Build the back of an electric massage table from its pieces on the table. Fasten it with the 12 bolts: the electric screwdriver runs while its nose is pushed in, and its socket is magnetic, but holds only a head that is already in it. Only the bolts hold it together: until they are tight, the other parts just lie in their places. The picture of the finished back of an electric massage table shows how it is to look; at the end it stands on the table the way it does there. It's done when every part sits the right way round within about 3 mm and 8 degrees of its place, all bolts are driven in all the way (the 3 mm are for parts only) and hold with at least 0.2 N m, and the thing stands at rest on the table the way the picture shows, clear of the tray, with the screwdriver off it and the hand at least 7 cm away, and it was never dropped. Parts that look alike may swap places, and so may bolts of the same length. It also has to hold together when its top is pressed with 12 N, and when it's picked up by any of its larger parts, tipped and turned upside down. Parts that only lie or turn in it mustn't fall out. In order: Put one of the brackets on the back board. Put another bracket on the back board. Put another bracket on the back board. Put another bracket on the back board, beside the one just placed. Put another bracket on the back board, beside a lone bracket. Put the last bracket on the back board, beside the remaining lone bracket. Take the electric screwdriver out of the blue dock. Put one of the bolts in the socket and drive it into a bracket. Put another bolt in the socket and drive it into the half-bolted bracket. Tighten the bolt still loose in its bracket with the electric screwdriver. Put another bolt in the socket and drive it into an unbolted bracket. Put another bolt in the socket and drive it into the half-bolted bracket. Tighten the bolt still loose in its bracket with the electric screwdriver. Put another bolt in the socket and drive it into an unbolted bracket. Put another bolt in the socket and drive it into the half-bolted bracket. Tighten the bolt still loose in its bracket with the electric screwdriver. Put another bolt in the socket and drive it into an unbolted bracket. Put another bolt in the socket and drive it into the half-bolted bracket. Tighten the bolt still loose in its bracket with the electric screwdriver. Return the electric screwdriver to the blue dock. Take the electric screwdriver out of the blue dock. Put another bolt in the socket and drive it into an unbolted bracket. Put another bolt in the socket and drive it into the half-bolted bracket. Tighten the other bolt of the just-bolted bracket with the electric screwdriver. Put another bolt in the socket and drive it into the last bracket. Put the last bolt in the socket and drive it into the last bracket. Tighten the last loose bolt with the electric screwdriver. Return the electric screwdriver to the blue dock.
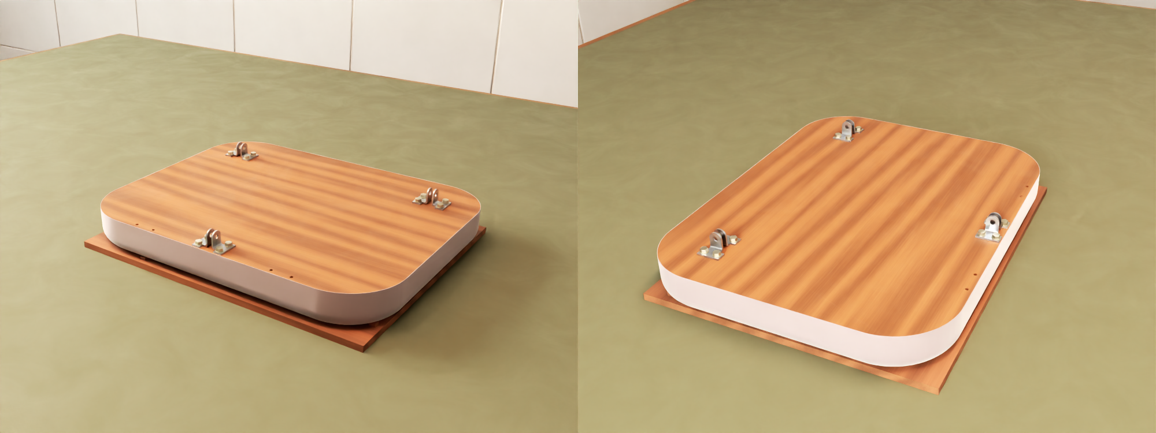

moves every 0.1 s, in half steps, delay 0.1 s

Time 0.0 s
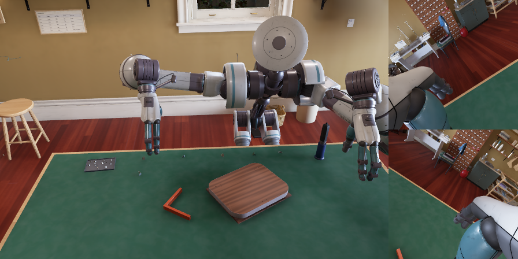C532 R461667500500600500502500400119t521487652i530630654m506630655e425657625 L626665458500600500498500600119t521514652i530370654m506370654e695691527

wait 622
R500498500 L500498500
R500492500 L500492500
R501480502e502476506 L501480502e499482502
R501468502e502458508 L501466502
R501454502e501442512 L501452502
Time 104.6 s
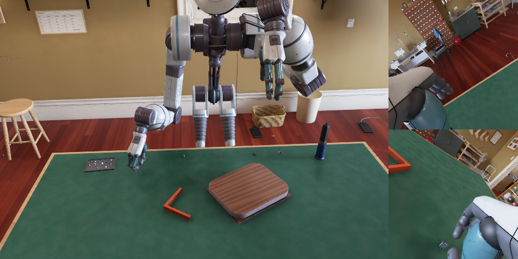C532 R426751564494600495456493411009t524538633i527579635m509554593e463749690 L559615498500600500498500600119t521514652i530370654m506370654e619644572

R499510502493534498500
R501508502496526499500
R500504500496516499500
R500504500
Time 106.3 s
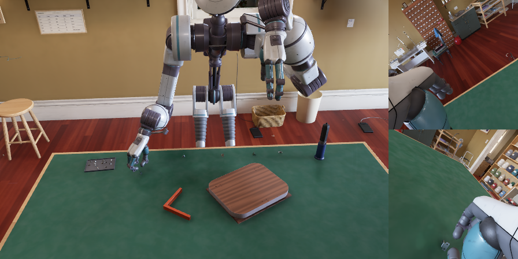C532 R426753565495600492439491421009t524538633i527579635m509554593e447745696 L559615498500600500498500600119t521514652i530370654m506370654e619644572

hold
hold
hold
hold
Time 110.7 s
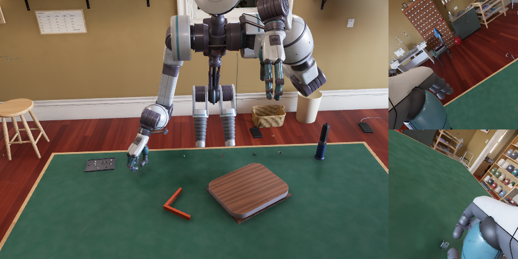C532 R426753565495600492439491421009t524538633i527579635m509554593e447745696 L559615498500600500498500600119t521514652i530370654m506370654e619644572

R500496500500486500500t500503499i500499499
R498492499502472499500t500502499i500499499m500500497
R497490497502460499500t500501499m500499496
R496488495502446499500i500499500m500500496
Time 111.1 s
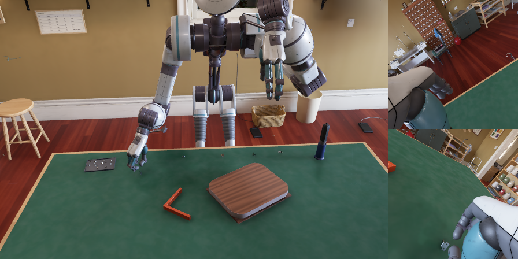C532 R426752564495600493450491414004t524541632i527577634m509554591e442744698 L559615498500600500498500600119t521514652i530370654m506370654e619644572

R496488495501438498500m500500496
R493486491503432497500
R493488489505430496500m500500498
R492490488507432496500
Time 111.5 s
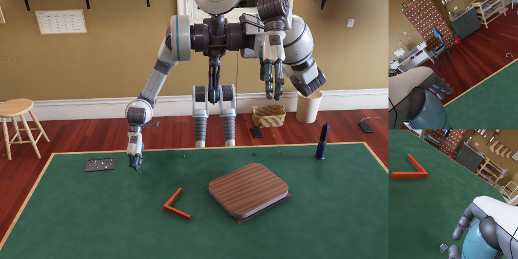C532 R426749563498600494492494401003t524542632i527576634m509554586e420735700 L559615498500600500498500600119t521514652i530370654m506370654e619644572

R493492483507432494500
R492492479509432493500t500501500i500499500e405430447
R492494477510432491500
R491500475513434488500e438446419
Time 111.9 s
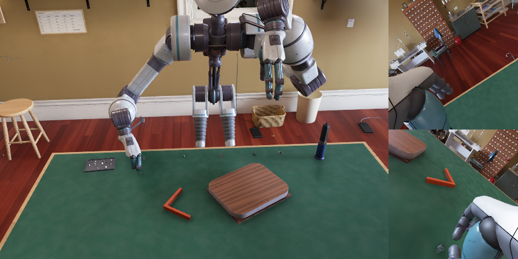C532 R425748560502600501544500410002t524543632i527575634m509554586e393717690 L559615498500600500498500600119t521514652i530370654m506370654e619644572

R488506472514436484500
R488510472516442481500
R489514476515452479500
R493516483512466482500
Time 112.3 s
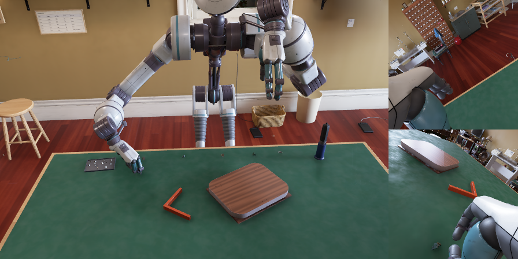C532 R423750555511599513576500435001t524543632i527575634m509554586e387710672 L559615498500600500498500600119t521514652i530370654m506370654e619644572

R495514489508478485500
R499508496506488492500
hold
R500500500
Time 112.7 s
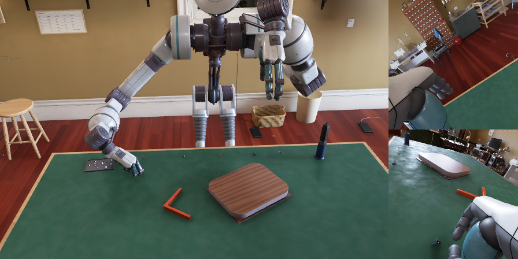C532 R423752554516597519583497444001t524543632i527575634m509554586e388710666 L559615498500600500498500600119t521514652i530370654m506370654e619644572

hold
hold
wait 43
R505502503
R508502506
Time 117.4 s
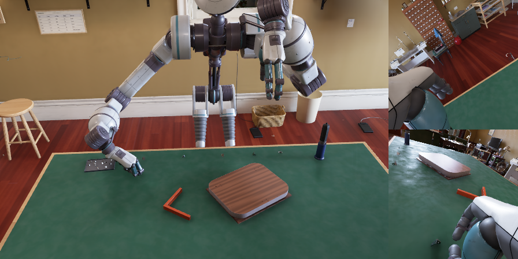C532 R423752554516597519583498444001t524543632i527575634m509554586e388710666 L559615498500600500498500600119t521514652i530370654m506370654e619644572

R513506509
R518508512
R520514513
R518518514
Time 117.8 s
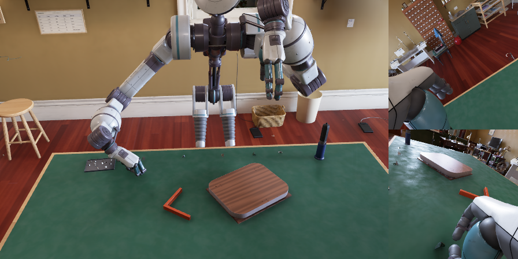C532 R426754556516597519583498444001t524543632i527575634m509554586e389711668 L559615498500600500498500600119t521514652i530370654m506370654e619644572

R515520510499500498500
R510520508
R505518503
R500516500
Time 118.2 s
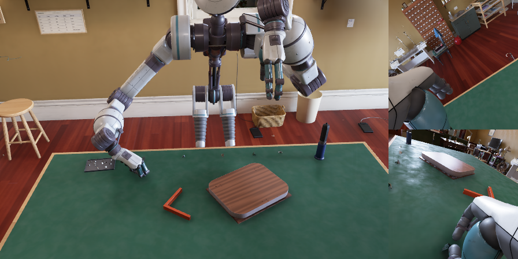C532 R428757558516597519583497444001t524543632i527575634m509554586e390712670 L559615498500600500498500600119t521514652i530370654m506370654e619644572

R500512500
hold
R500504500
hold
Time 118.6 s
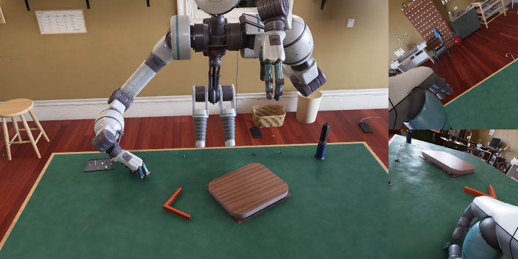C532 R429759558516597519582497444001t524543632i527575634m509554586e390713670 L559615498500600500498500600119t521514652i530370654m506370654e619644572

R500500500
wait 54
R500500500498500501500
R500498500495500504500
R501496502491500507500
